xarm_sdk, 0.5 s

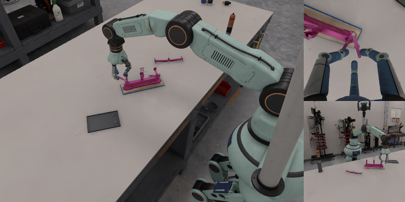R 664 38 87, 0 0 -100, 69 72 0, 32, tips 0 -24 147, 20 12 147, -20 12 146. Base. Camera -14 649 836, 42 -54 -73, -79 -61 -1
arm.set_servo_cartesian([664.0, 38.2, 86.6, 179.8, -0.1, 136.2])
arm.set_gripper_position(189)
arm.move_thumb(0.0, -24.1, 146.6)
arm.move_index(20.4, 11.9, 146.5)
arm.move_middle(-20.4, 11.8, 146.4)
base.move(0.0, 0.0, 0.0)

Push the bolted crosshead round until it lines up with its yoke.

arm.set_servo_cartesian([664.2, 37.0, 86.8, 179.8, -0.1, 136.2])
arm.set_gripper_position(165)
arm.move_index(15.0, 7.2, 144.5)
arm.move_middle(-21.1, 12.3, 146.3)
